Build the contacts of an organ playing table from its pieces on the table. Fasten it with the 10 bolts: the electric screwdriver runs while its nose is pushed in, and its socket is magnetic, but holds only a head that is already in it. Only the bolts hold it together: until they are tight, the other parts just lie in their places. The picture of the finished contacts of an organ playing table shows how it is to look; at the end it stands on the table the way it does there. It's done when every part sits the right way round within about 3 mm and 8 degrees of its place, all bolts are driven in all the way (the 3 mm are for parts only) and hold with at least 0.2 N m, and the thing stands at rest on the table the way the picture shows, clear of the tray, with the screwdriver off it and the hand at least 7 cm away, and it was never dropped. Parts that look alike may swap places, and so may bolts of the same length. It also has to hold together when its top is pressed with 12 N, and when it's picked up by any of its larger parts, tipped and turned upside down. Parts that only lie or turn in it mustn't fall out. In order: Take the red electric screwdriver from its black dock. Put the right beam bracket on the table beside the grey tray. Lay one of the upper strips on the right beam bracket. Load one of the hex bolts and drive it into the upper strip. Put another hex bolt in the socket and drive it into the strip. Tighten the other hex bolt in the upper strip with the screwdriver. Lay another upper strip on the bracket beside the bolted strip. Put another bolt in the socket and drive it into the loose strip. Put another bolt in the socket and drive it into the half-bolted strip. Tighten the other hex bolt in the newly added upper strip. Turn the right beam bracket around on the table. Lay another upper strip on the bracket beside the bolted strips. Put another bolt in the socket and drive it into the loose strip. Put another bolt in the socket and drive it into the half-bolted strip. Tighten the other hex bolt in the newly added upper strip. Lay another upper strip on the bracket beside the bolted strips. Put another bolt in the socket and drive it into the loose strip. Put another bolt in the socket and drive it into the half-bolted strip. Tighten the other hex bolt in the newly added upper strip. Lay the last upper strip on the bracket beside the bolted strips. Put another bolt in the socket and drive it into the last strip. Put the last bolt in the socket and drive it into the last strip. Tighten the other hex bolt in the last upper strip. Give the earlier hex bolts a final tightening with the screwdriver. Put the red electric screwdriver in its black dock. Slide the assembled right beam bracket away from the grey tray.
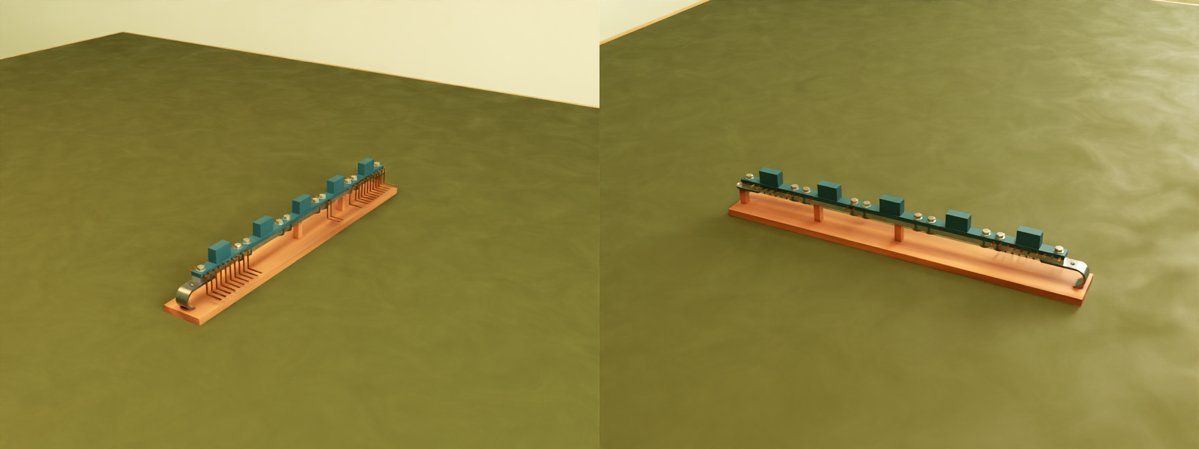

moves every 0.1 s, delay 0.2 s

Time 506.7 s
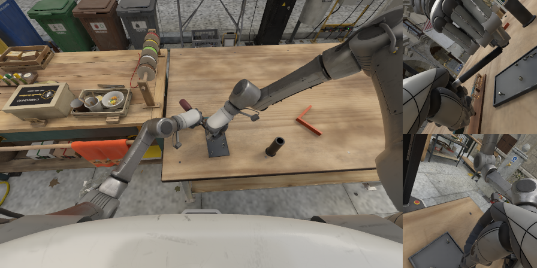C557 R515652345495600498413494452000t519545623i520556623m507549568r489546560e596544337 L500661371523587544420543458000t523432613i523455568m506456569r489459563e419637271 E500558

R499498499t500507497
Rt500507497 Li499500499m499497497
R499499499t500507497
R498499499500499500500t500507497
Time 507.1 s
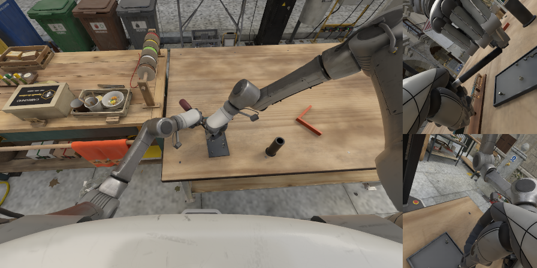C557 R515652346494600498412494452000t519545623i520556623m507549568r489546560e596544337 L500661371523587544420543458000t523432613i523455568m506457569r489459563e419637271 E500558

R498498499501498500500t500507497 L500498499501500501500
R499498499502496500500t500507497 Lm500497498
R499499499503492500500t500507497
R500499499504488499500t500507497
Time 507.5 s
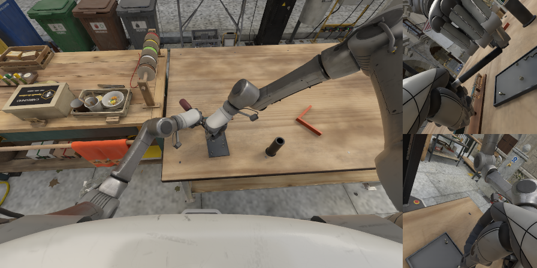C557 R514652345494600499413495450000t519545623i520556624m507549568r489546560e595544337 L500661371523587544420543458000t523432613i522455568m505457569r489459563e419637271 E500558

R500499499505485499500t500507497
R500499500504487499500t500507497
R499499500503492500500t500507497
R498498501501498500500t500507497
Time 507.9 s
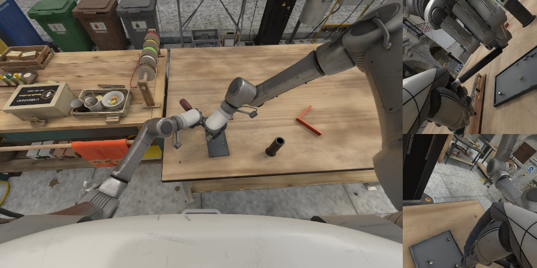C557 R515652346495600504424499435000t519545623i520556623m507549568r489546560e592543338 L500661371523587544420543458000t523432613i522455568m506457569r489459563e419637271 E500558

R498498502499502500500t500507497
R498498502499503500500t500507497
R497498502t500507497 Li500501500
R497497503t500507497 Lm501497498
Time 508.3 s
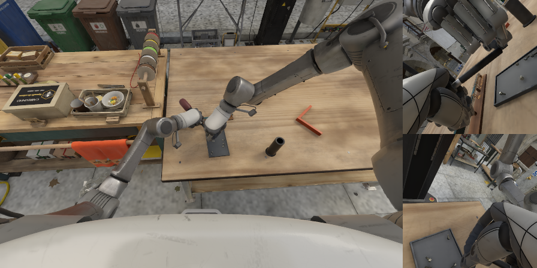C557 R514652346495600504426499433000t519545623i520556623m507549568r489546560e590542339 L500661371523587544420543458000t523432613i522455568m506457569r489459563e419637271 E500558

R497497503t500507497
R497497503t500507497 L501499497
Rt500507497
R497498502t499506497 Li500500499
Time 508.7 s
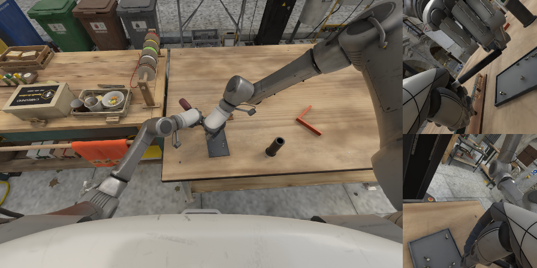C557 R514652347495600504425499434000t519545623i520557624m507549568r489546560e590542339 L500661371524587544420543458000t523432613i522455569m506457569r489459563e419637271 E500558

R498498502t499504498i501495496m500500501r500500501
R498498502t500504499i501494497m500499502r500499502
R498499501t500505498i501495497
R500500499t500505499i501495498
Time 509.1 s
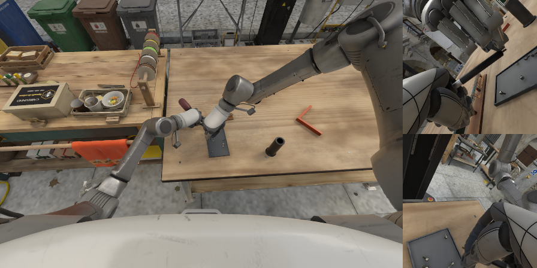C557 R513651347495600504425499434000t519547621i520556623m507549568r489546560e590542339 L500661371524587544420543458000t523432613i522455569m506457569r489459563e419637271 E500558

R503500496t500504499 Lm500496498r500498499
R505501494m500500501r500500501
R505502493 L500498499
R505502493m500500501 Li499500499m499497497r500499499
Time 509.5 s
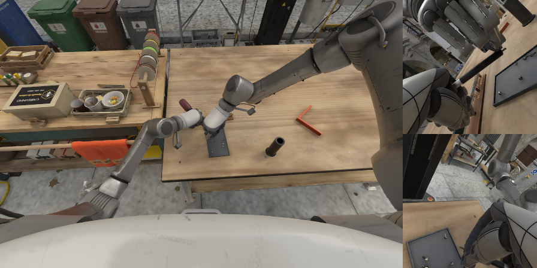C557 R514651347495600504425499434000t519548622i520556624m507548569r489546562e590542339 L500662371523586545420543458000t523432613i522455569m506457569r489459563e420638271 E500558

R505501494m500500501
R504501494t500504498i501494497
R504501494m500500499r500500499 L499498499
R504499495
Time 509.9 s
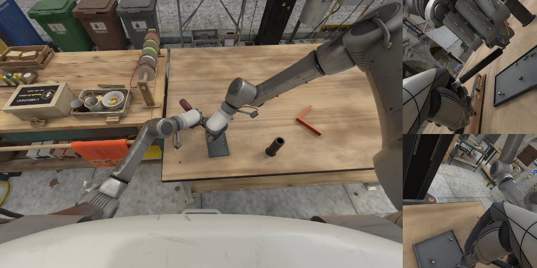C557 R516652345495600504425499434000t519547622i520556624m507548570r489546563e592542338 L500661371523586545420543458000t523432613i522455568m505457569r489460563e420638271 E500558

R503495496t500505498m500501499 Li500500499
R501490496499500499500t500505498m500501499r500501499 Lr500498499
R498487497498500498500t500505498m500501499r500501499
R496485498498500498500t500505498
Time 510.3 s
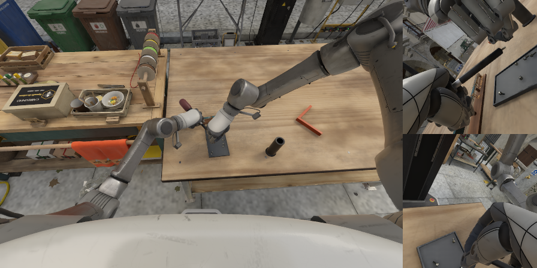C557 R517651343495600504425499434000t519547622i520556623m507548569r489546562e594542338 L500661371523587545420543458000t523432613i522455568m505457569r489460563e419638271 E500558

R496486498498500498500t500505498m500500499 Lm501496498
R497489499498500498500t500505498
Rt500505498
Rt500505498
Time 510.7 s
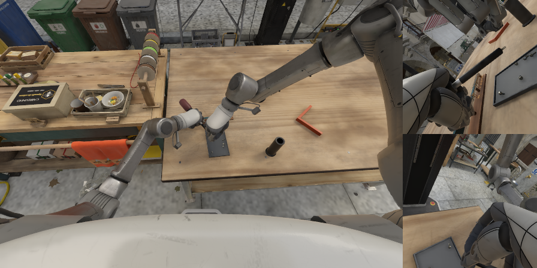C557 R516646342498600501425499434000t519547622i520556623m507549568r489546561e592537338 L500661371523587545420543458000t523432613i522455568m506457569r490459564e419638271 E500558

Rt500505498 Li500500499
Rt500505498
Rt500505498 Lm500497497
Rt500505498 Lr499498498
Rt500505498
Rt500505498 Lm499496497
Rt500505498
Rt500505498
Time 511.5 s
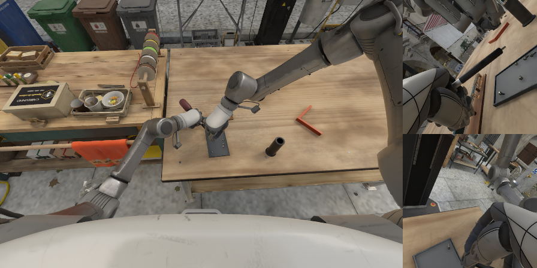C557 R516645343499600500425499434000t519547622i520556623m507549568r489546561e591536338 L500661371523587545420543458000t523432613i522455568m506457569r489459563e419638271 E500558

Rt500505498
Rt500505498
Rt500505498
Rt500505498
Rt500505498
Rt500505498 Lm501496497r500499498
Rt500505498
Rt500505498
Rt500505498 Lr501498498
Rt500505498
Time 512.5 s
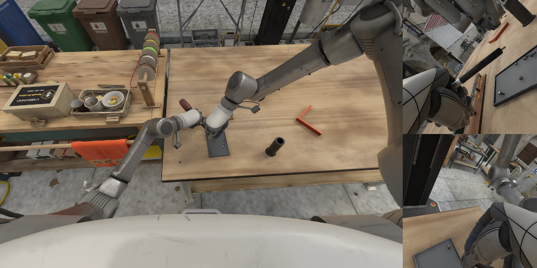C557 R516645343499600500425499434000t519547622i520556623m507549568r489546561e591536338 L500661371523587545420543458000t523432613i522455568m506457569r489460563e419638271 E500558

Rt500505498
Rt500505498
Rt500505498
Rt500505498 Lr499498498
R499499500500502500500t500503499i501497498m500500501 L498495501m499496497
R499499502499507500500t498493500i499506500m500500502r500498504 L494491504501500501500
R498500506498514499500t497482500i498517500m500500506r500497508 L488484509504500504500
R497501511498522498500t497481500i497519500m500500509r500499507 L482475515508501508500r500498499
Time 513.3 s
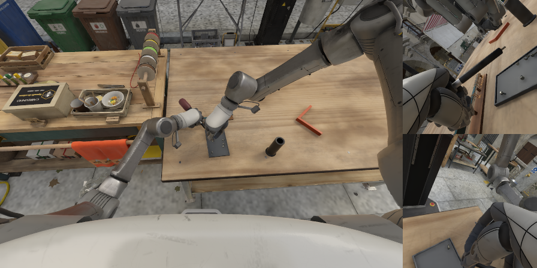C557 R516645343499600500423499436000t519547622i520556623m507549568r489546561e591536338 L499660372523586545420543458000t523432613i522455568m506457569r489459563e419637271 E500558

R496502515497528498500t497484500i498515500m500499509r500499506 L478469518512502511500
R495502518497531499500m499499507r500500504 L476465517516502514500
R495502520497532500500r500499503 L477463515519502517500
R495503520497533500500 L478462514522502519500e480487512
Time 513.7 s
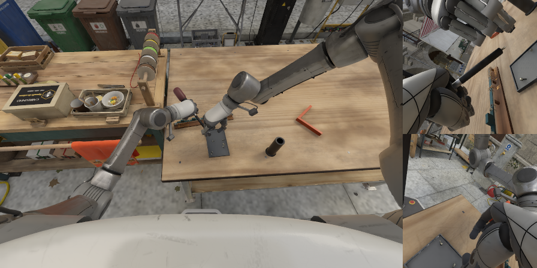C557 R514646349501600495406499466018t516527622i517576623m507548578r489544569e593536337 L491650379513582556414538465000t523432613i522455568m505457569r489459563e414634276 E500558

R495504521497533500500 L479464512524502520500
R495504521497532501500 L479466509525502521500
R495504521497532502500 L480469506526503521500m501496498
R495504522498533502500 L483474503527503521500
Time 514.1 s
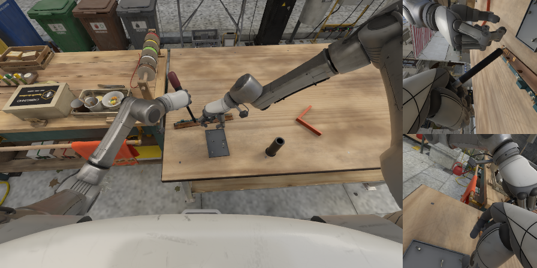C557 R512648358498599490401499515021t516525622i517577623m506547580r489543572e597539336 L480635387495559581405521478000t523432613i522455568m505457569r489459563e406630280 E500558

R495506522498533502500 L484484501526502520500e488499488
R495506521498532502500 L484496499522502517500e495504482
R495507521498532503500 L487505499517502513500e499506483
R496508521499533503500 L490511501510501507500
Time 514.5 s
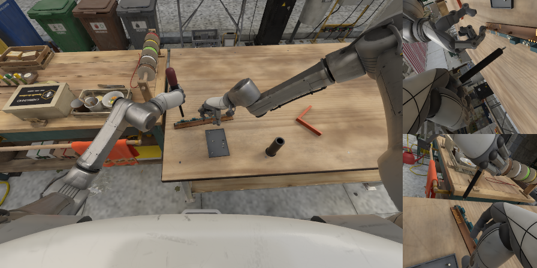C557 R509651368489599487420499559021t516525622i517577623m506547580r489543572e599545335 L471625390486520597401498486000t523432613i522455568m506456569r489459563e399628277 E500558

R496510519499532503500 L494512501504500503500e502504493
R496513517499530503500 L498509500m499497497
R497513513500525503500 L500505499e506504498
R498510508501517502500 L500502499
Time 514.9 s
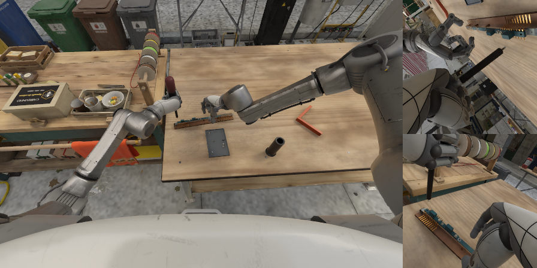C557 R507655377480597490456500590021t516525622i517577623m506547581r489543572e599555335 L467629391486506599401489487000t523432613i522455568m506456569r489459563e398630270 E500558

R498508503501509501500 Lr499499498
R499507501501504500500
R500506500e496506500
R500506499 L500498499499500499500
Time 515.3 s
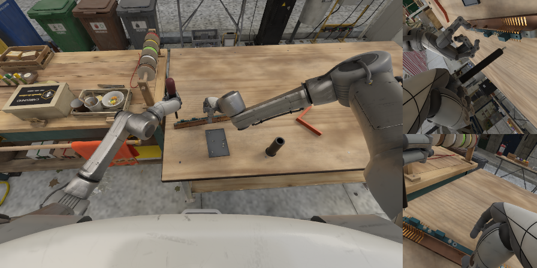C557 R506659381476597495477499597021t516525622i517577623m506547581r489543572e597565334 L467630391486506599401490487000t523432613i522455568m506457569r489459563e400631269 E500558

R500507498
R500506498 Lr500498499
R500504499
L501499499m501496498
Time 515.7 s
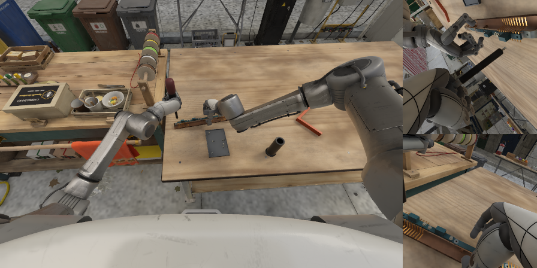C557 R506663381476597495477499597021t516525622i517577623m506547581r489543572e596568333 L467630391486506599401490487000t523432613i522455568m505457569r489460563e399631269 E500558

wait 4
Lr500498499
hold
Lm499497497
hold
Lr500499498
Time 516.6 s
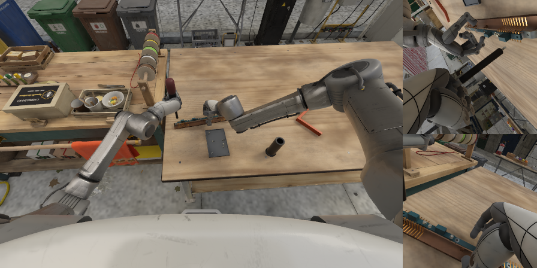C557 R506664381476597496477499597021t516525622i517577623m506547581r489543572e596569333 L467630391486506599401490487000t523432613i522455568m506456569r489459563e400631269 E500558

hold
hold
hold
hold
